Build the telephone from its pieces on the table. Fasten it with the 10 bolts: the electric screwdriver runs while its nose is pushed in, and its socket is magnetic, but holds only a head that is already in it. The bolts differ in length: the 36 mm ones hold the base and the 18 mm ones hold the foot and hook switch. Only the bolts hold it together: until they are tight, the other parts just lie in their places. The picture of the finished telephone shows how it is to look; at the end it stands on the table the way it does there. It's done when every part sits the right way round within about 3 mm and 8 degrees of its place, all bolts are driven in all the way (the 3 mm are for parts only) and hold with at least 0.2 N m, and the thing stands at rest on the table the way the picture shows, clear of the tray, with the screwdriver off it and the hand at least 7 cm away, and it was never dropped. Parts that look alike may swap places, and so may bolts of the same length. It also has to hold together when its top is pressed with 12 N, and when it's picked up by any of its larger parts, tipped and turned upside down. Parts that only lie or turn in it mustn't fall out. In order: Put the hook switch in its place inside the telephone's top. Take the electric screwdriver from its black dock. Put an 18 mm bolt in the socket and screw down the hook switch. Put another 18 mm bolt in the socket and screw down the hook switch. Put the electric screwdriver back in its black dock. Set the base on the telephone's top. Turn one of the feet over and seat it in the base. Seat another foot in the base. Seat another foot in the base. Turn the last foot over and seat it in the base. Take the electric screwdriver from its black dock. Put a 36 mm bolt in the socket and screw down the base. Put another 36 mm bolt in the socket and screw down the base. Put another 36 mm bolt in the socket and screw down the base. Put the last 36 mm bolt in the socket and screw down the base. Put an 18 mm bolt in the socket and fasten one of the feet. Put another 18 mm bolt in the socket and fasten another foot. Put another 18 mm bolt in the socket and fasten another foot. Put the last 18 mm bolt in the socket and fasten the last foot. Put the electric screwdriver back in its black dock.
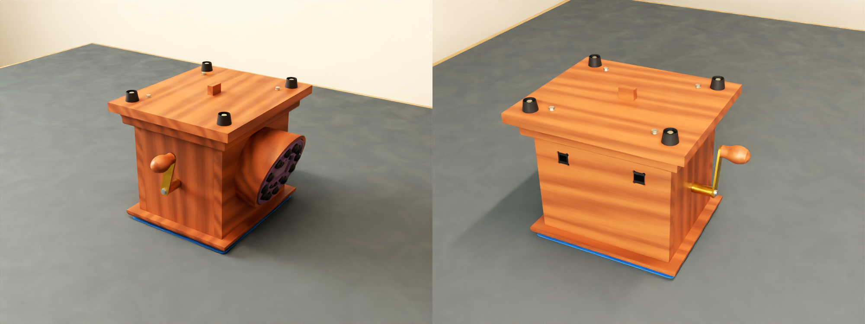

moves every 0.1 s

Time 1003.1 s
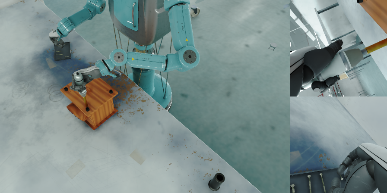C553 R368749529495600503418494557003t518534607i518560608m507543574e424710579 L432684388469536412595508470000t565404579i520470575m505470562e539678433

hold
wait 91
R500501499
R499504498 L501505500
R498509496500500499500 L501503500
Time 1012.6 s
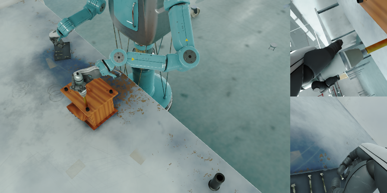C553 R368749529495600503418494557003t518534607i518560608m507543574e424710578 L432684388469536412595508470000t565404579i520470575m505470562e540678433

R498514495499501499500 L500501500
R498517494499501499500 L500498500
R498516496 L500495500
R498513497500500499500 L499492502
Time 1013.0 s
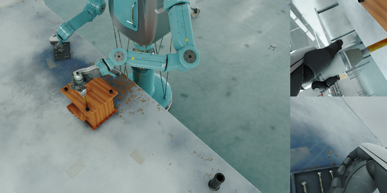C553 R367756527497600502418496557003t518534607i518560608m507543574e424709576 L432683388470536412595508470000t565404579i521470575m505470562e539677433

R499510499 L497487507
R501507500 L495485514
R501504500 L493487520
R501503500i500499500 L490488526
